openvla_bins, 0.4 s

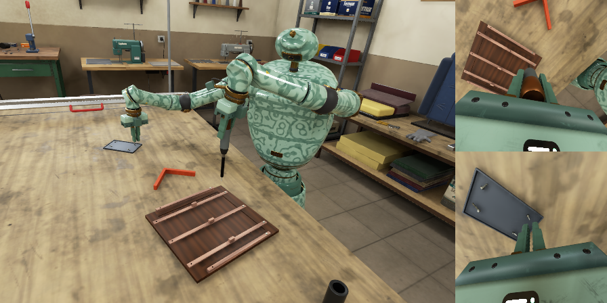R -434 -61 1277, -7 90 44, 76 -23 60, 7. L -10 -60 866, -25 80 54, 55 -34 76, 30. Base. Camera 598, 8 -89 -45

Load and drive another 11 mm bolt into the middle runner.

125 134 132 129 126 127 20 128 128 128 128 128 128 1 128 128 128
